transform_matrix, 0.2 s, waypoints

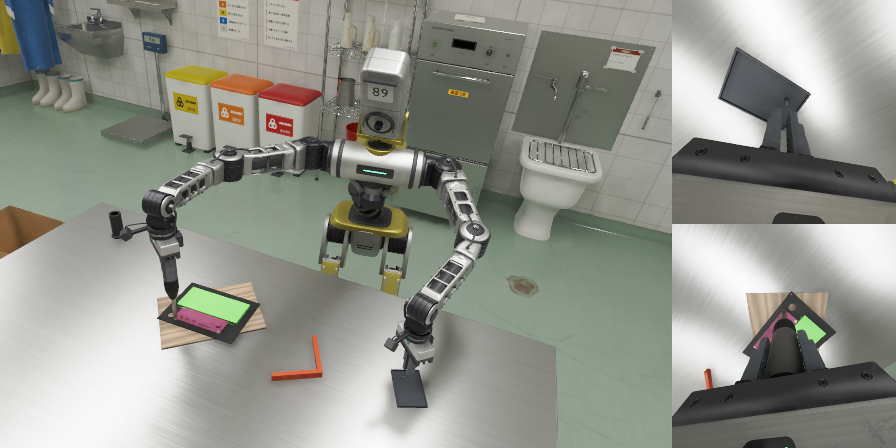R 550 -489 185, 0 0 -100, -72 -69 0, 38. L 584 182 41, -1 2 -100, -86 -51 0, 9. Base. Camera 1436 53 986, -84 -10 -53, -17 98 9
right matrix: 0.690 -0.723 0.005 0.550 -0.723 -0.690 0.001 -0.489 0.002 -0.004 -1.000 0.185; gripper: 0.038
left matrix: 0.514 -0.858 -0.012 0.584 -0.857 -0.514 0.020 0.182 -0.023 0.000 -1.000 0.041; gripper: 0.009
base: 0.000 0.000 0.000

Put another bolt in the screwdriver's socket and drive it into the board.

right matrix: 0.689 -0.724 0.006 0.550 -0.724 -0.689 -0.006 -0.489 0.008 -0.001 -1.000 0.180; gripper: 0.028
left matrix: 0.514 -0.858 -0.013 0.584 -0.857 -0.514 0.021 0.181 -0.024 0.000 -1.000 0.041; gripper: 0.010
